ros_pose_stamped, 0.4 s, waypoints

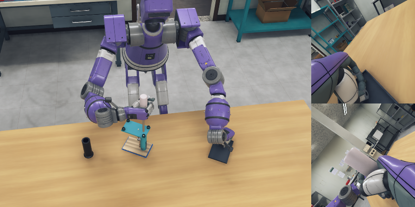R 509 -66 337, -67 74 4, 74 67 3, 0, tips 35 63 103, 20 36 69, 6 36 69, -9 32 63. L 552 323 -3, -9 11 -99, 66 -74 -15, 0, tips 18 -41 104, 19 -55 107, 7 -44 66, -10 -41 59. Base. Camera 1502 -246 1362, -68 13 -72, 17 99 3
right_pose: {position: {x: 0.5086, y: -0.0659, z: 0.3374}, orientation: {x: -0.271, y: -0.637, z: -0.301, w: 0.656}}
right_gripper: {position: 0.0000}
right_thumb: {thumb_x: 0.0351, thumb_y: 0.0630, thumb_z: 0.1032}
right_index: {index_x: 0.0199, index_y: 0.0364, index_z: 0.0693}
right_middle: {middle_x: 0.0056, middle_y: 0.0357, middle_z: 0.0687}
right_ring: {ring_x: -0.0094, ring_y: 0.0323, ring_z: 0.0631}
left_pose: {position: {x: 0.5522, y: 0.3226, z: -0.0027}, orientation: {x: -0.932, y: -0.356, z: 0.023, w: 0.070}}
left_gripper: {position: 0.0000}
left_thumb: {thumb_x: 0.0179, thumb_y: -0.0406, thumb_z: 0.1041}
left_index: {index_x: 0.0190, index_y: -0.0553, index_z: 0.1065}
left_middle: {middle_x: 0.0068, middle_y: -0.0438, middle_z: 0.0661}
left_ring: {ring_x: -0.0100, ring_y: -0.0413, ring_z: 0.0591}
base: {forward: 0.0000, left: 0.0000, turn_left: 0.000}

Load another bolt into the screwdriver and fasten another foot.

right_pose: {position: {x: 0.5086, y: -0.0657, z: 0.3379}, orientation: {x: -0.272, y: -0.639, z: -0.300, w: 0.654}}
right_thumb: {thumb_x: 0.0341, thumb_y: 0.0655, thumb_z: 0.1019}
right_index: {index_x: 0.0214, index_y: 0.0461, index_z: 0.0560}
right_middle: {middle_x: 0.0059, middle_y: 0.0457, middle_z: 0.0567}
right_ring: {ring_x: -0.0100, ring_y: 0.0412, ring_z: 0.0550}
left_pose: {position: {x: 0.5559, y: 0.3179, z: -0.0051}, orientation: {x: -0.933, y: -0.357, z: 0.017, w: 0.049}}
left_thumb: {thumb_x: 0.0182, thumb_y: -0.0432, thumb_z: 0.1041}
left_index: {index_x: 0.0199, index_y: -0.0509, index_z: 0.1051}
left_middle: {middle_x: 0.0068, middle_y: -0.0442, middle_z: 0.0654}
left_ring: {ring_x: -0.0100, ring_y: -0.0423, ring_z: 0.0581}
base: {forward: 0.0001, left: -0.0002, turn_left: 0.000}
